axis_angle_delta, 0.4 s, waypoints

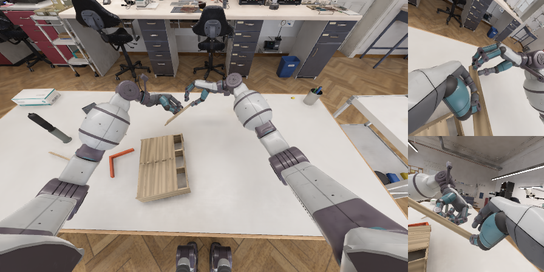R 771 90 213, -19 63 -75, 43 74 51, 20, tips 22 37 153, 31 77 155, 6 78 155. L 679 130 217, -36 -80 -48, -89 14 43, 0, tips 24 -45 132, 27 -69 135, 9 -56 79. Base. Camera 166 2 714, 59 1 -81, 2 -100 0

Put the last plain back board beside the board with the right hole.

right position: 0.9 -2.9 3.5; gripper: 2.1; thumb: 0.0 -0.1 0.0; index: -0.1 0.2 0.0; middle: 0.0 0.1 0.0
left position: 0.0 0.0 0.0; thumb: 0.0 -0.4 -0.2; index: 0.1 0.5 -0.3; middle: 0.0 0.1 0.0
base: 0.0 0.0 0.0
